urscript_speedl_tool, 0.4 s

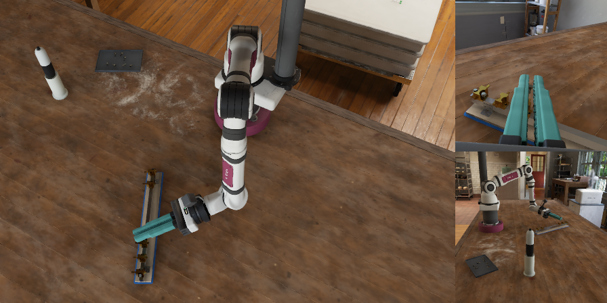R -220 1014 430, -92 21 -32, -33 0 94, 6. Camera 1848, -1 84 55, 100 1 0

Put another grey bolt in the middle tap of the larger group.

speedl(in_tool([-0.008, -0.003, 0.004, 0.02, -0.01, -0.02]), a=5)
rq_move(234)
